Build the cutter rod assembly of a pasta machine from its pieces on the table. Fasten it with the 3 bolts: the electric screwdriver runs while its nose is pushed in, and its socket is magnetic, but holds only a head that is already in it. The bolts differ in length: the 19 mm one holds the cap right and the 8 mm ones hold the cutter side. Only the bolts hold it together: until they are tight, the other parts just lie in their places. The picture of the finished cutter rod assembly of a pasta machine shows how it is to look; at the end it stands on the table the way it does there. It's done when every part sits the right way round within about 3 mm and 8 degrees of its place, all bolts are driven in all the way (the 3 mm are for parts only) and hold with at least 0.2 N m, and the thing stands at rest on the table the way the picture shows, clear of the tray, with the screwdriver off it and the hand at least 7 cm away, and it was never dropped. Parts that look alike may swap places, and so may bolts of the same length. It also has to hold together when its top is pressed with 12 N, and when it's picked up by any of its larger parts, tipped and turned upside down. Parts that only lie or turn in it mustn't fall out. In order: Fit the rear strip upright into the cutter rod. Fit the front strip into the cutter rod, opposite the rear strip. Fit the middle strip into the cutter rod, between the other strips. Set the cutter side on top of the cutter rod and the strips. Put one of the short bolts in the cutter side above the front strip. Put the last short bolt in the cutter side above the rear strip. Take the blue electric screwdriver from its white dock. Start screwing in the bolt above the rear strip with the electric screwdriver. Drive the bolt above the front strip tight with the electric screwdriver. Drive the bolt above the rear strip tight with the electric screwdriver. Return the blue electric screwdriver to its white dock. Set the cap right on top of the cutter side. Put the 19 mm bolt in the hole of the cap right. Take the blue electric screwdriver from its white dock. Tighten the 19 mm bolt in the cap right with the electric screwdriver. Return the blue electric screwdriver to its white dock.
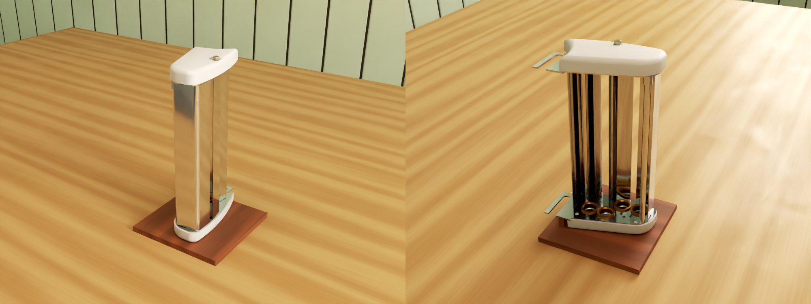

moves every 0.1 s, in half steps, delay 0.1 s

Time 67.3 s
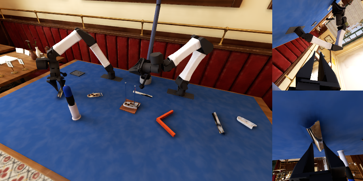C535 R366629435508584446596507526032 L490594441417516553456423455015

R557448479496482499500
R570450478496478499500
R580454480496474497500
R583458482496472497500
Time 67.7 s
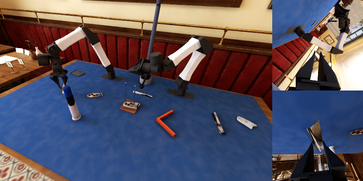C535 R378620432516583446593507537032 L490594441417516553456423455015

R584462487495472497500
R586466489495472497500
R588468490493472496500
R589470492492470498500
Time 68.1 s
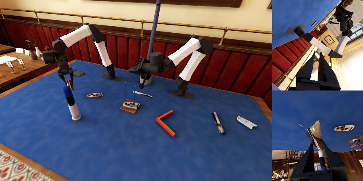C535 R393614429527581448585506553032 L490594441417516553456423455015

R589474492492470498500
R589476496490468498500
R590478498488468498500
R591480503488468498500
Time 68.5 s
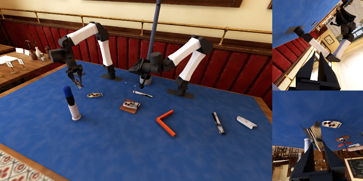C535 R410610429538578450573509568032 L490594441417516553456423455015

R590482508486466497500
R591484513486466497500
R593486515484464497500
R592488517482464496500
